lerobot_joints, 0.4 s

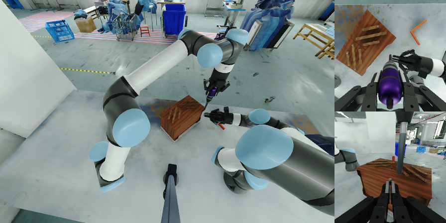R joints -30 -16 139 58 22 23, 391 -198 232, 18 97 -15, 98 -18 0, 3. L joints 48 29 43 71 90 48, 415 -173 414, -1 1 -100, 0 -100 -1, 35. Camera -87 11 856, 60 9 -80, 15 -99 0
{"right_j1.pos": -30.2, "right_j2.pos": -16.1, "right_j3.pos": 138.9, "right_j4.pos": 57.8, "right_j5.pos": 22.0, "right_j6.pos": 23.3, "right_grip.pos": 3, "left_j1.pos": 48.0, "left_j2.pos": 29.3, "left_j3.pos": 42.6, "left_j4.pos": 71.1, "left_j5.pos": 90.2, "left_j6.pos": 47.8, "left_grip.pos": 42}

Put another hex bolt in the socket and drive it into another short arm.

{"right_j1.pos": -30.2, "right_j2.pos": -16.1, "right_j3.pos": 138.9, "right_j4.pos": 57.9, "right_j5.pos": 22.0, "right_j6.pos": 23.4, "right_grip.pos": 3, "left_j1.pos": 48.9, "left_j2.pos": 29.2, "left_j3.pos": 42.5, "left_j4.pos": 70.9, "left_j5.pos": 90.0, "left_j6.pos": 48.8, "left_grip.pos": 30}
